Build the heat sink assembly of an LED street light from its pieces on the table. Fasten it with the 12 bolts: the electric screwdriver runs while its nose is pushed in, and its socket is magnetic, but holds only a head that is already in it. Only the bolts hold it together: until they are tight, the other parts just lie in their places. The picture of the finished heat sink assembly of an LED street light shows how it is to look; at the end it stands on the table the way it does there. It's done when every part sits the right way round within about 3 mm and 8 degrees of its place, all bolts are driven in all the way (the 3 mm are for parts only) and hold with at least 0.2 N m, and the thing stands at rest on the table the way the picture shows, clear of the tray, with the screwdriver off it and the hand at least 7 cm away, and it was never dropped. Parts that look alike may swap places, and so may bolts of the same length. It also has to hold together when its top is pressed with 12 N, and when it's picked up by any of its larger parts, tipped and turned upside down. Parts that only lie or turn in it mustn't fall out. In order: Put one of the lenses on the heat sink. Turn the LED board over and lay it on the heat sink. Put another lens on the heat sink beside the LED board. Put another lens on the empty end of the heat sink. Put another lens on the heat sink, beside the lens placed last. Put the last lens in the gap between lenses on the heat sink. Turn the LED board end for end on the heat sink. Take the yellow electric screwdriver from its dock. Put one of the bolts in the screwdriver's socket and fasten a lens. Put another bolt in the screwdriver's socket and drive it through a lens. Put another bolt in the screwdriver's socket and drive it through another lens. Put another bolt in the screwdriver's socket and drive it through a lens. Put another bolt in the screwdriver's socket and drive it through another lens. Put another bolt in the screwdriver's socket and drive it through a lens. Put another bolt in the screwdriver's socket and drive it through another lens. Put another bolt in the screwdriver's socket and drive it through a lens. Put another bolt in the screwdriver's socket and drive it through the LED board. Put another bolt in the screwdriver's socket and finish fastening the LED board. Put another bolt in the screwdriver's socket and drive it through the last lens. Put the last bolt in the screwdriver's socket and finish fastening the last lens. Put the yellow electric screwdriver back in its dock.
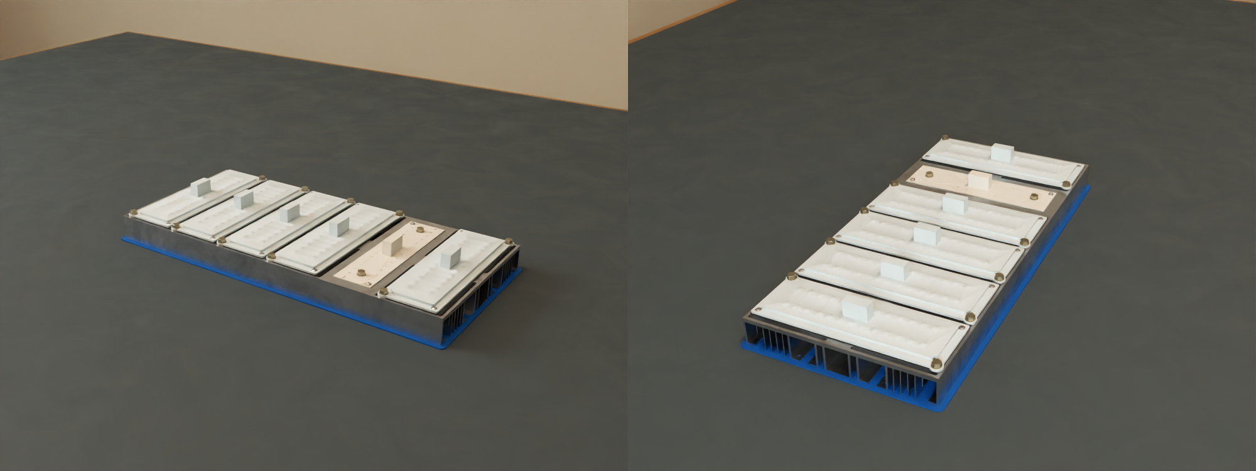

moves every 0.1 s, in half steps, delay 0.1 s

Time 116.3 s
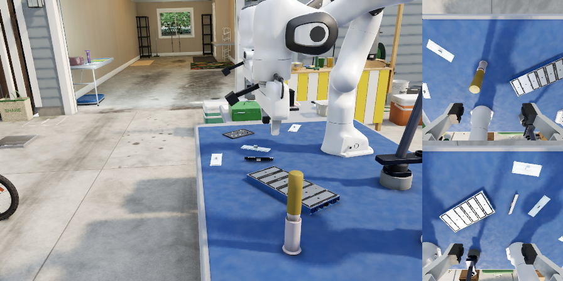C519 R534560554500600500493500600080e643478596 L533562446499600500494500600080e648477433

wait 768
R506506502500492500500 L496506490500498500500
R514516502500482500500 L493514476500492500500
R526532507500466500500 L488528454500486500500
R538548511500452500500 L480540435500480500500
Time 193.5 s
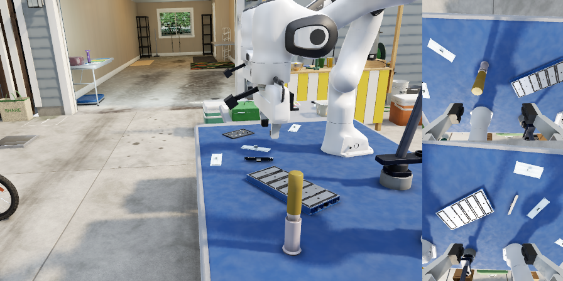C519 R536562554500600500484500599080e643478596 L532564442499600500490500599080e647477433

R545558518500440500500 L477550419500474500500
R545560522500432500500 L477550411500472500500
R543560521500430500500 L481552405500468500500
R539560521500430500500 L483552403500466500460
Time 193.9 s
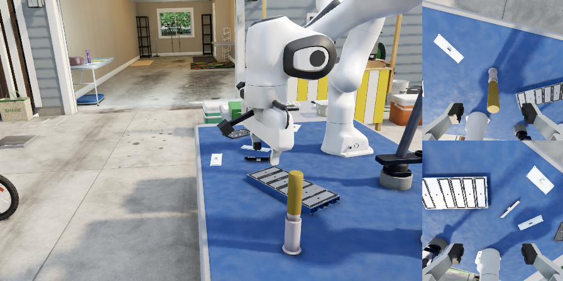C519 R545575558500600500441500581080e648478597 L527574425500600500471500596080e639477431

R533558521500430500500 L489554406500464502460
R527558521500432500500 L497554406498464502460
R523556521500432500500 L505554410498462500460
R521554521500432500464 L511550416500462500464
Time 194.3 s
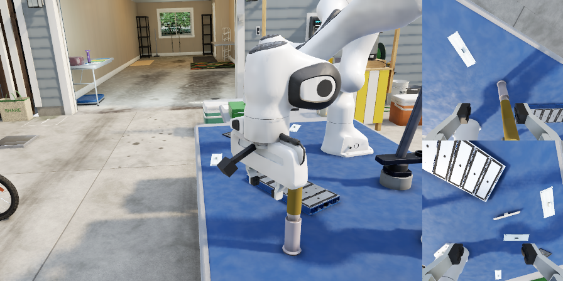C519 R552587562500600500408500540080e649478600 L525586404500600500447500585053e630479428

R515552523500430500500 L521548419500462502500
R509548524500430500500 L529550419498462502500
R505546524500432500500 L531562423498464500500
R501544524500432500500 L526576433500468500500
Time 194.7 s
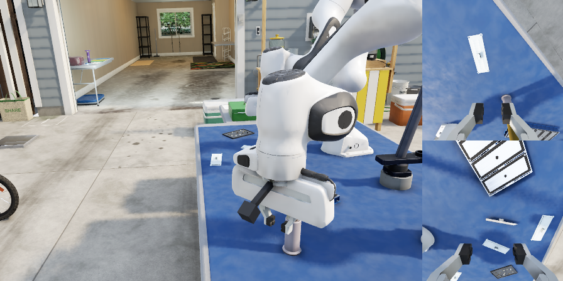C519 R555598567501600500401501488048e644477602 L530597387500600500425500566024e624482424

R497542524500430500500 L522592447500478500500
R491540524500430500500 L515600462
R483546529500432500500 L509604480
R475556539500432500500 L504600494498500502500
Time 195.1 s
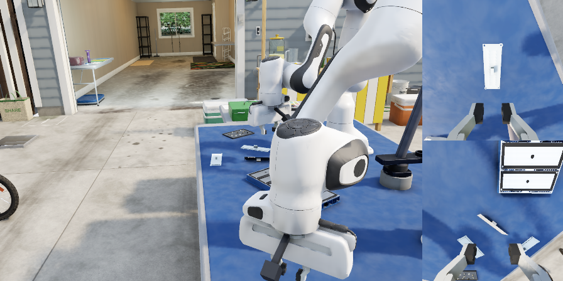C519 R554607572500600500421500439044e635477604 L534616377501600500417501555024e613487419

R470564545500432500500 L502580502
R473566543500432500500 L498552502
R479562535500434502500 L496526500
R483552527500440502500
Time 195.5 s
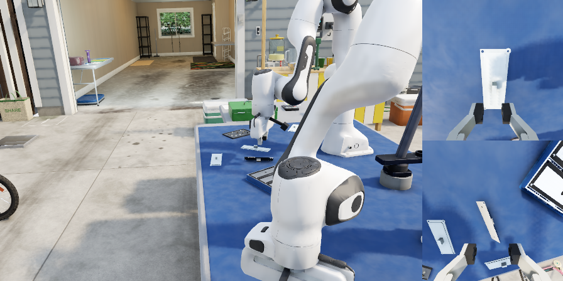C519 R548620581501600500461500408044e618480605 L534631376500600499417500555024e602495415

R489542518500458502500
R494532510500482500500
R498520504500496500500 L500500502
R498508500
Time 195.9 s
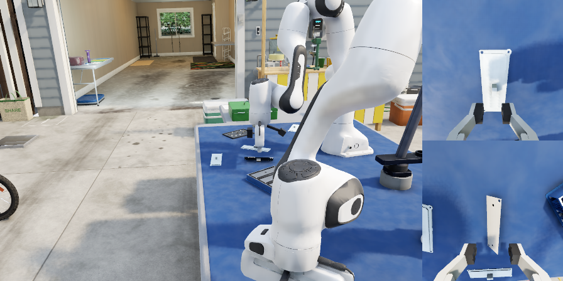C519 R546629584501600500487500401044e605484606 L534632376500600499417500555024e601496415

hold
hold
hold
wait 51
R502502502 L500504500
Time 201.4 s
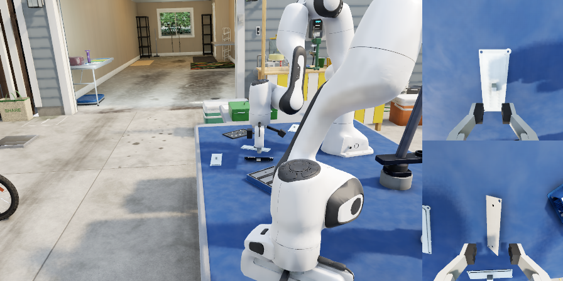C519 R546629584500600500486500401044e604485606 L534632376500600499417500555024e601496415

R502508512 L498516500
R501516524 L498528500
R501524530500502500500 L498536500
R503528528 L498532500
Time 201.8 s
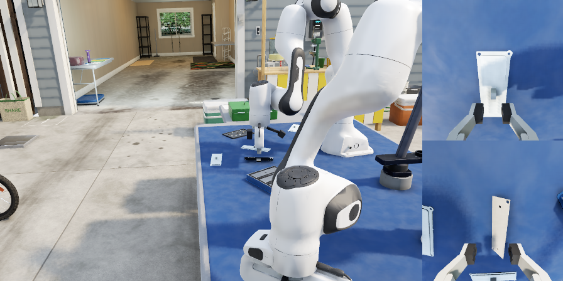C519 R547632588501600500486500401044e603485607 L534636376500600499417500555024e599498414

R503528518 L500524500
R502524504 L498514500
R498514494
R498504492 L500502500500500500482
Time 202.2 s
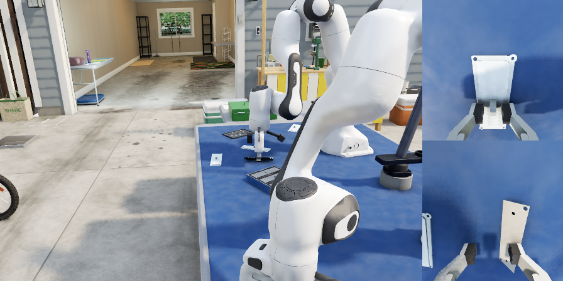C519 R547637590501600500485500401044e596489607 L533640376500600499417500555024e596501413

R498502490
R498504488
R498506490
R496504492
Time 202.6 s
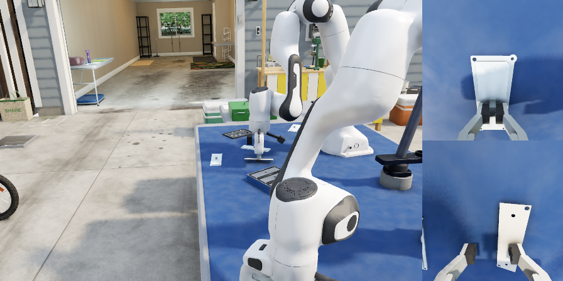C519 R547638588501600500485500401044e596489606 L533640376500600499417500555007e596501413

hold
R500502498
hold
hold
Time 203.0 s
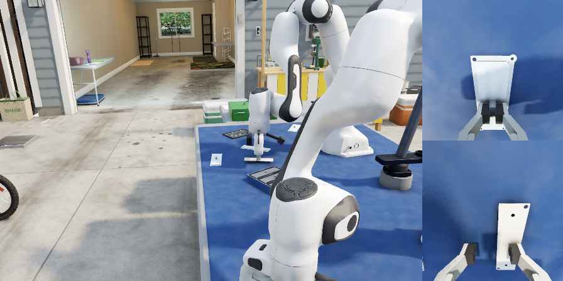C519 R546638587501600500485500401044e595490606 L533640376500600499417500555007e596501413

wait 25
R492498496
R484498489
R476498485
R475500483
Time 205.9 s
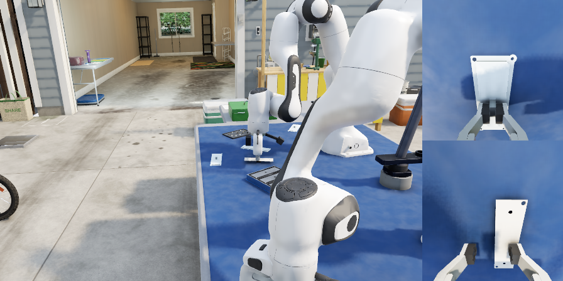C519 R545638586500600500485500401044e595490606 L533640376500600499417500555007e596501413

R475500483
R480500487
R490504492
R496508498
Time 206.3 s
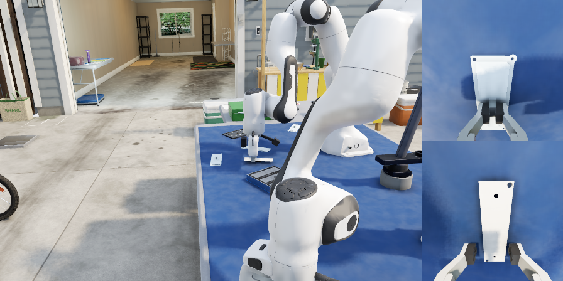C519 R540638583501600500485500401044e593492605 L533640376500600499417500555007e596501413

R498510500
R498508500
R500506500
hold
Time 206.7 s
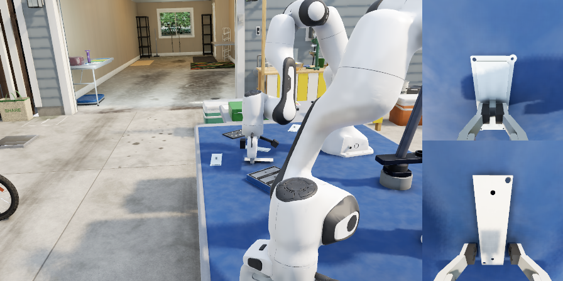C519 R539640583501600500485500401044e591493604 L533640376500600499417500555007e596501413

hold
R500500500500500500484
hold
hold
hold
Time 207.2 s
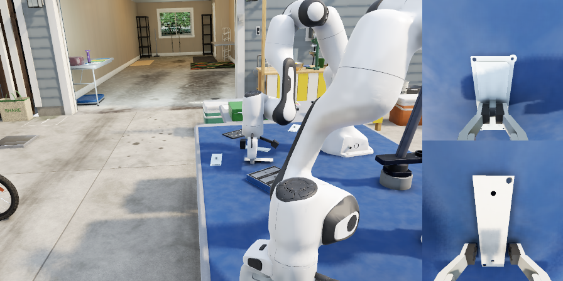C519 R539640583501600500485500401032e590493604 L533640376500600499417500555007e596501413

hold
hold
R500500500500500500495
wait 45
L500496500
L498484500
L498466500500504500500
L498442500500514500500
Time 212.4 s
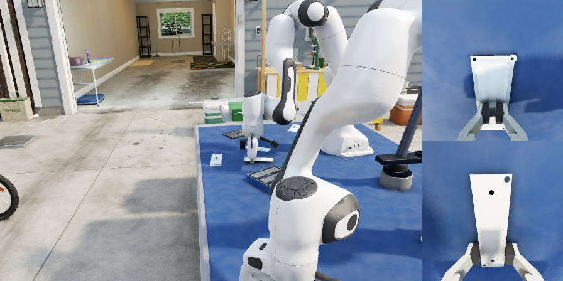C519 R539640583501600500485500401031e590493604 L533639376500600499417500555007e597500413

L496428504500530500500
L485428522502548500500
L475438543502560498500
L462448565500558500500
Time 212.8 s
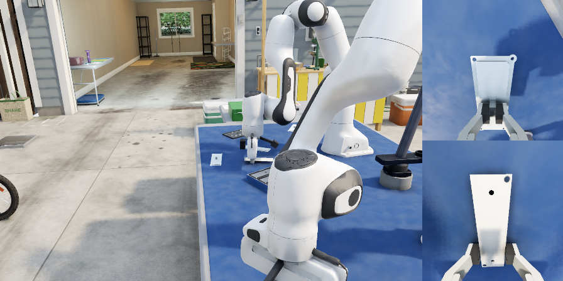C519 R539640583501600500485500401031e590493604 L531624379500600500435500576007e606491416

L453456578500552500500
L451462586500550500500
L451462586500554500500
L449464588500556500500
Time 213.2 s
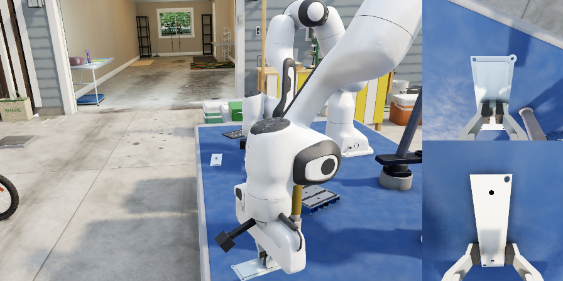C519 R539640583501600500485500401031e590493604 L523616394499600499465500594007e609489420

L451468588500554500500
L457470595502554500500
L465470599502556500500
L475472599500558500500
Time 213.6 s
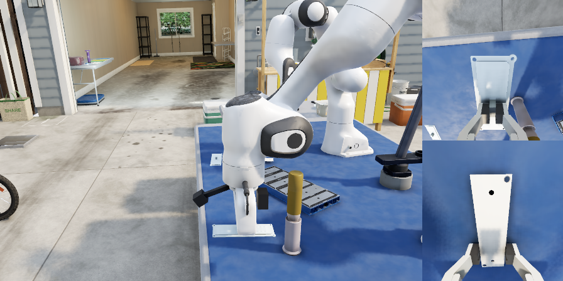C519 R539640583501600500485500401031e590493604 L512608416499600500512500599007e608489426

L485476602500562500500
L497482604500564500500
L507488604500564500500
L521494605502564500500
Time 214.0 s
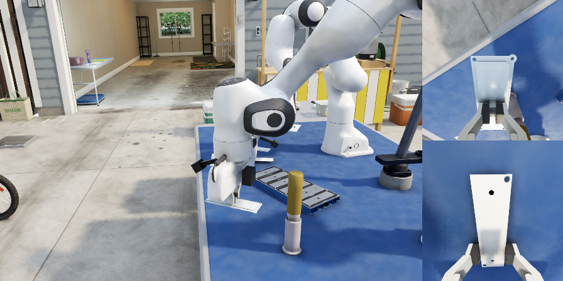C519 R539640583501600500485500401031e590493604 L510603435499600500551501586007e609488429

L533498601502564500500
L545502600500566500500
L553506594500566500500
L563512584502564500500
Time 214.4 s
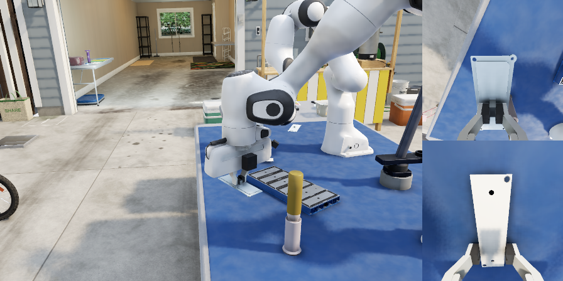C519 R539640583501600500485500401031e590493604 L517603457499600500586501552007e612486434

L572516576502564500500
L578520569500562500500
L584524563500560500500
L592526551500558498500
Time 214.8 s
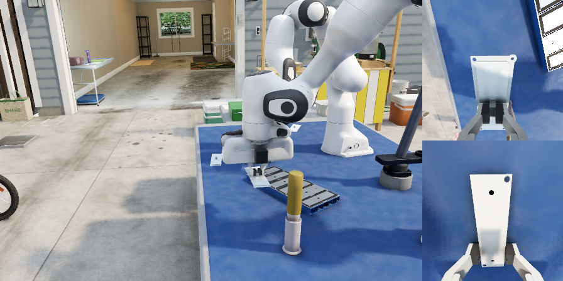C519 R539640583501600500485500401031e590493604 L531606474499600500600501505007e618484437

L597528543500556498500
L599530533502554500500
L599532525502554500500
L599534523500552498500
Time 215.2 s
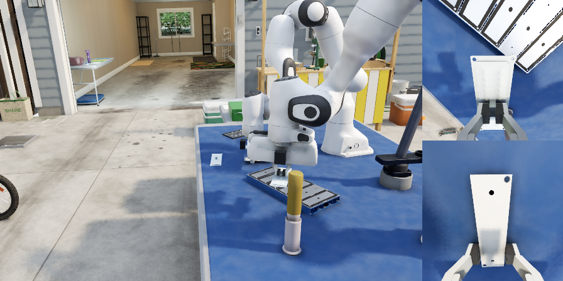C519 R539640583501600500485500401031e590493604 L552612483499600501593501463007e625481441

L597536525500550498500
L595540523500550500500
L585544521500548500500
L562552516500538498500
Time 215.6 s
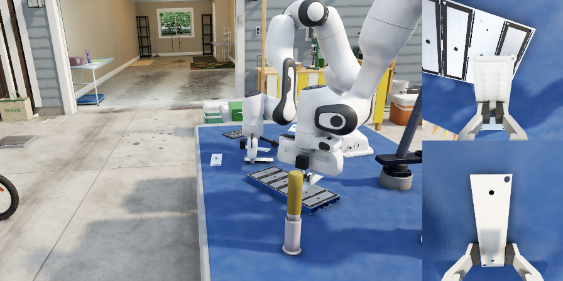C519 R539640583501600500485500401031e590493604 L575621488499600501568501427007e629480444

L534554511500526498500
L512544506500512498500
L502528502
L500514500
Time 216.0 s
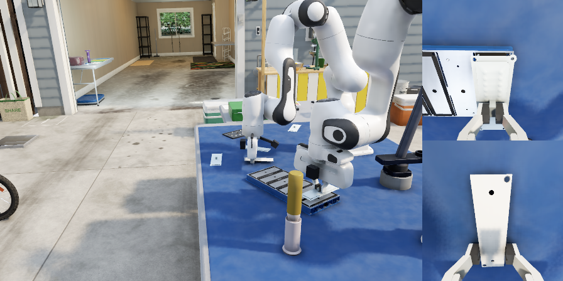C519 R539640583500600500485500401031e591493604 L582630490500600501555501417007e620484445

L500506500500500500500
hold
hold
hold
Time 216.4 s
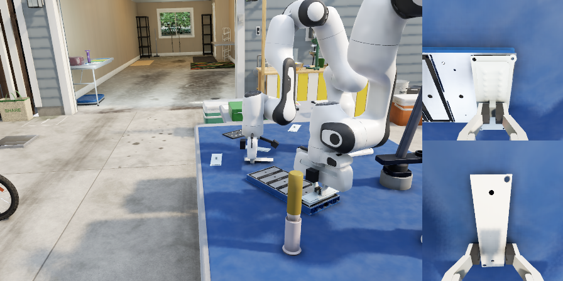C519 R539640583501600500485500401031e590493604 L582632490500600501555501417007e617485446

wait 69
L498504500
L498510498500502500500
L498512498
L500510500
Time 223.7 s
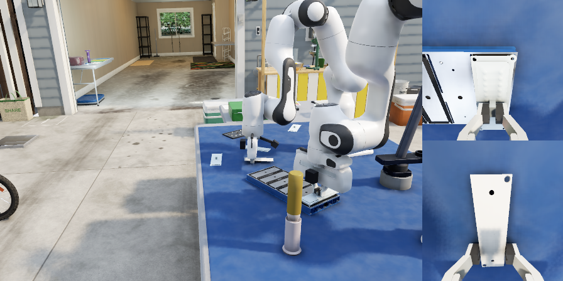C519 R539640583501600500485500401031e590493604 L581633490500600501555501416007e616486446

L500508500
L500506500
L500504500
hold
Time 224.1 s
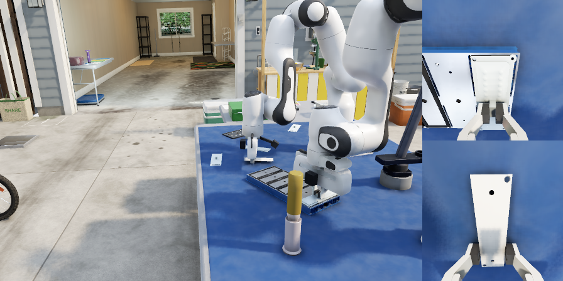C519 R539640583500600500485500401031e590493604 L581634490500600501555501416007e614487447

hold
hold
hold
Le492502494
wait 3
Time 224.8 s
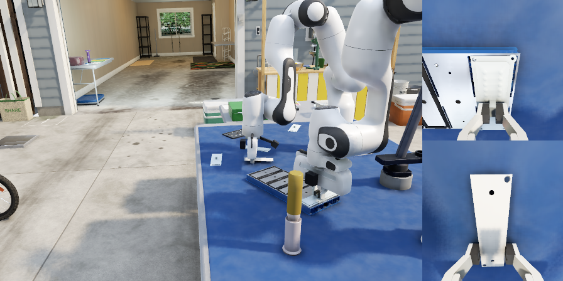C519 R539640583501600500485500401031e590493604 L581635490500600501555501416007e613487446

hold
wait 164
R500494500 L500500500500500500515
R500480498
R500462498
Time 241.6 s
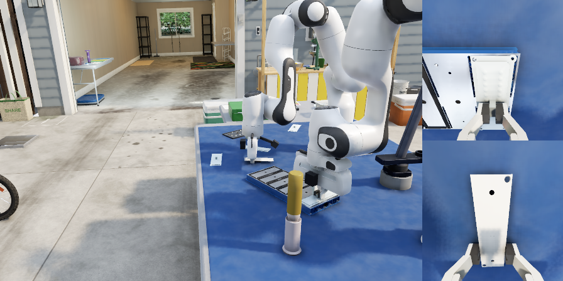C519 R539639583500600500485500401031e592492605 L581635490500600501555501416013e613487446

R500442498
R498426496
R494412490500500500500
R489408476 L500496500
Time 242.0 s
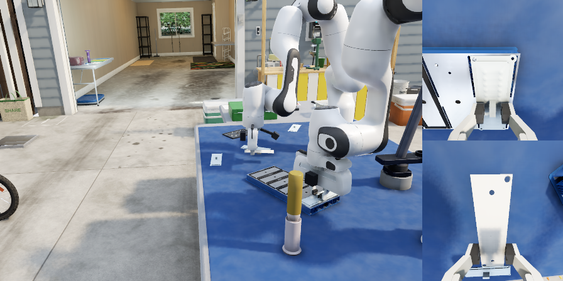C519 R539629582500600500485500401031e601486606 L581635490500600501555501416022e613487446

R476414453 L500482500
R466428439 L498466502500498500500
R464448437 L498454502504490500500
R466460441 L500450502508484500500
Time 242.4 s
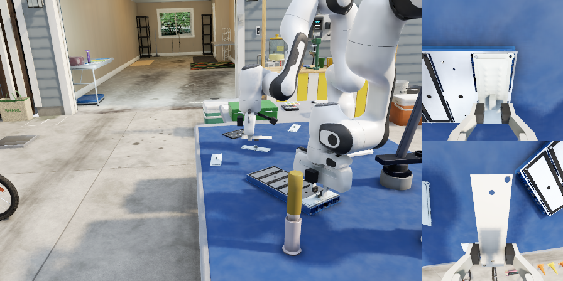C519 R534611574500600500485500401031e614481605 L581631491500600501555501416022e617485444

R472470449498502500500 L500452500510480498500
R481478465494510500500 L498460498510476498500
R489488480492516500500 L496468496512472498500
R493492484490520500500 L496470498512470498500
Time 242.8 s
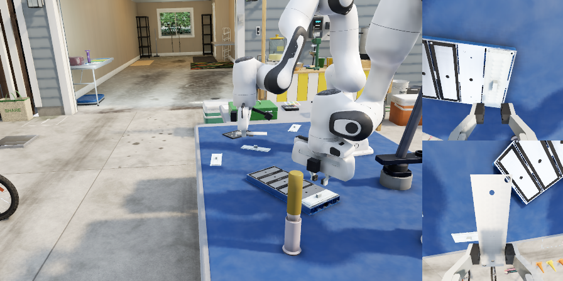C519 R528604564501600499482499402031e613481603 L581621490500600508566506425022e632480444

R493492484490520500500 L498470498512468496500
R491490484486532496500 L488452494516460495500
R491490484480550491500 L472426485524448491500e598496499
R491490484474562489500 L459410483530440487500
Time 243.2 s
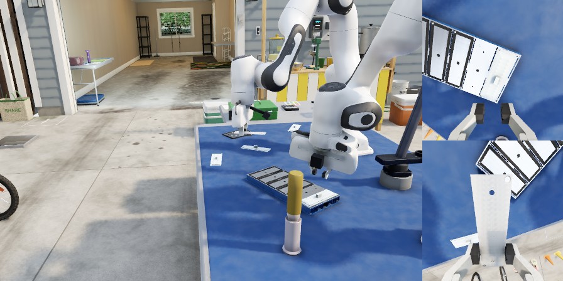C519 R526602560501600491464492407031e612482603 L580614489499598518583511445022e647478448

R493492484472564485500 L451408480531440483500
R490490486473562481500 L447410476531442479500
R491490484473562477500 L445410474531440477500
R491490482473562475500 L443410476531440473500
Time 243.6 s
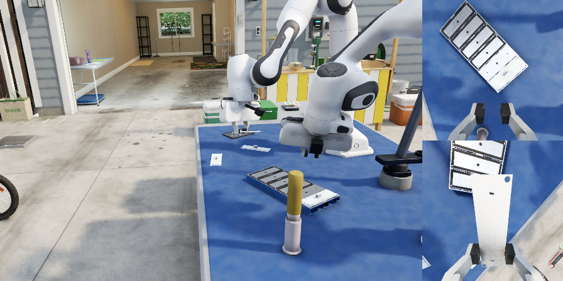C519 R524600557502596471425482437031e612482604 L570595485497592539599508488022e663479446

R493490482475560471500 L439410478533444469500
R493490482475558469500 L437416480535446465500
R491488482475556467500 L436424486535446463496
R491488482473554463500 L436438494533448459500
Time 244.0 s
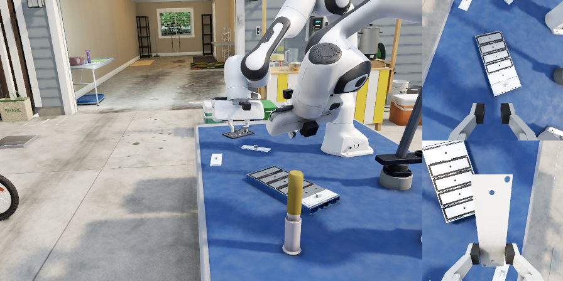C519 R522598552503586449401495486031e610482605 L556574480496579561592479534022e662478444

R491488482473552459500 L434452502535450457500
R493490482473550457500 L434468508536454453500
R491490482475548455500 L436480512536456451500
R491490484476546451500 L433494520536460449500
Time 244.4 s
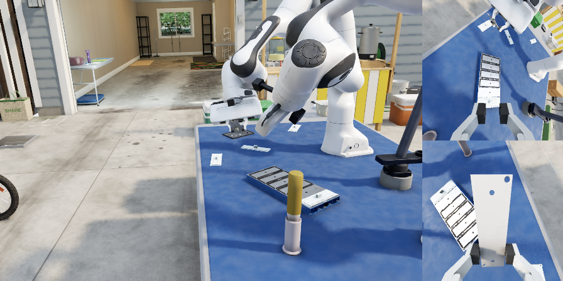C519 R520595548504574432406527523031e606484606 L542565481495564577561441553018e649477440

R491488482476544449500 L431504528536462449500
R489486482476540447500 L431518538536466445500
R491486482476538445500 L432526548538468443500
R491488484474536443500 L438542556538472441500
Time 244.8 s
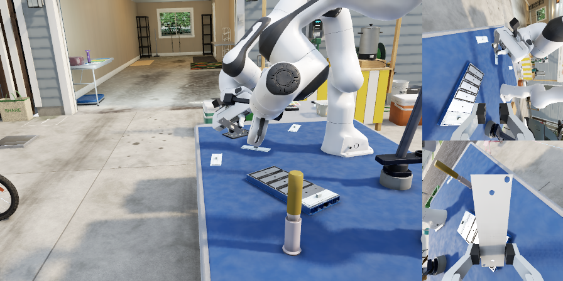C519 R519593544505560420431560541031e603485607 L529565487494547588523415547018e634478436

R491488482474532443500 L444550560536476441500
R489490482476528441500 L452560562536480439500
R489486480476526439500 L458562567536482439500e397560479
R491484482476524437500 L462566571536486439500
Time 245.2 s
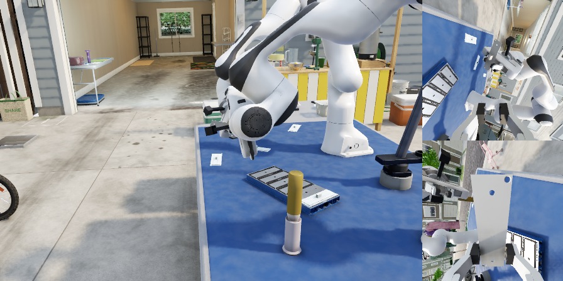C519 R516590540506539408481591538031e597489609 L516576501494523597469407520018e606490430

R491486482476520435500 L462564573536490439500
R489486482476516435500 L470552571530494449500
R489488482476512435500 L480534565519496467500
R489486484478510437500 L490514554511498484500
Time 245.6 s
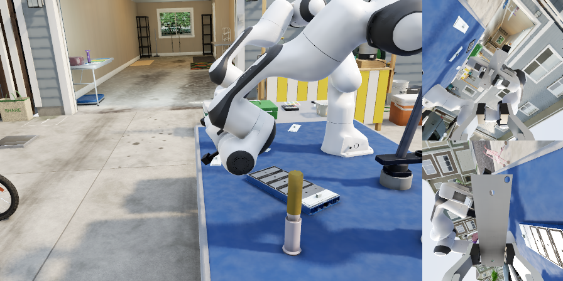C519 R514587536507519402532593520031e591493612 L509587516493503600433426498018e590504430

R491488484480506439500e471524517 L497508538
R493490484482504451500 L501504524
R496494490487502468500 L502502512498500500500
R498496494493500482500 L502502502
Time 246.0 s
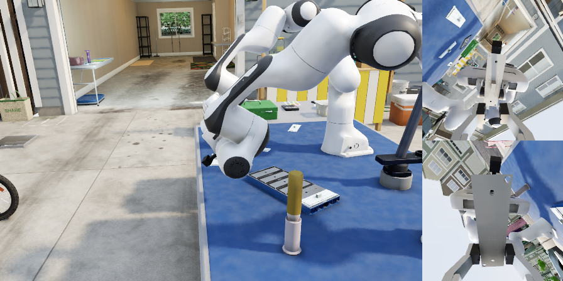C519 R512584533507504400565576507031e586496614 L508589523493500600430429495018e588506431

hold
hold
hold
hold
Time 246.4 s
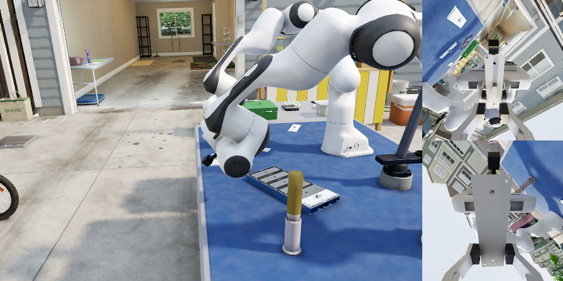C519 R512584532507500400570571505031e585497614 L508589523493501600430429495018e588506432

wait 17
L498500504
L495498516
L495496530498502500500
L497498540498504502500
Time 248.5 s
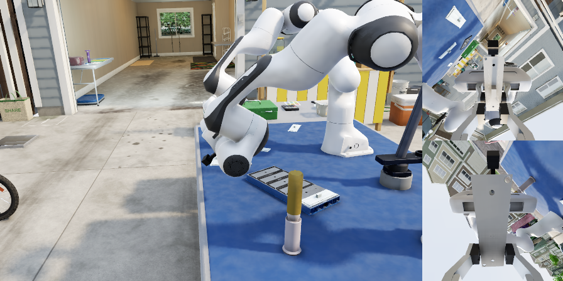C519 R512584532507500400570571505031e585497614 L508589526493501600430429496018e587507433

L495500538498502502500
L497502528
L499498518
hold
